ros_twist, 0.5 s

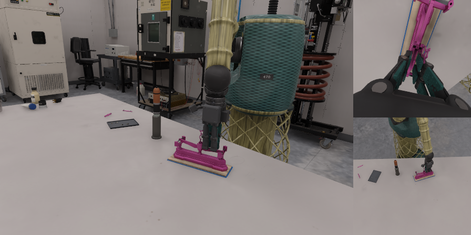R 635 -207 88, 1 -1 -100, -97 25 -1, 14. Camera 1378 -160 429, -92 -22 -32, -24 97 3

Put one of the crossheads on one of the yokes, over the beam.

twist: {linear: {x: 0.001, y: 0.000, z: 0.047}, angular: {x: 0.00, y: 0.00, z: 0.00}}
gripper: {position: 0.014}
